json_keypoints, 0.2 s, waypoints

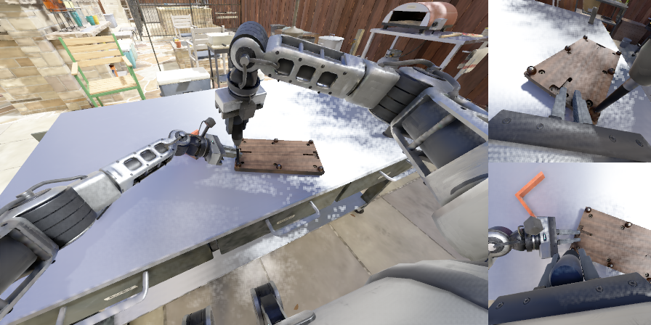R 508 -124 182, 31 6 -95, 21 -98 0, 34. L 553 -136 41, 7 -87 -48, -100 -8 0, 14. Base. Head -18 45. Camera 118 -25 440, 67 -21 -71, -30 -95 0
{"right": {"points": [470.8, -131.2, 296.2, 501.8, -97.1, 182.1, 513.4, -150.0, 182.3]}, "left": {"points": [544.8, -30.9, 99.2, 536.1, -137.0, 41.4, 569.8, -134.4, 41.3]}, "base": [0.0, 0.0, 0.000], "head": [-0.306, 0.784]}

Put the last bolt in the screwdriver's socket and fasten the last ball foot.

{"right": {"points": [469.9, -129.2, 296.0, 502.5, -99.8, 182.1, 511.9, -142.9, 182.3]}, "left": {"points": [544.9, -30.9, 99.1, 536.2, -137.0, 41.3, 569.9, -134.4, 41.3]}}
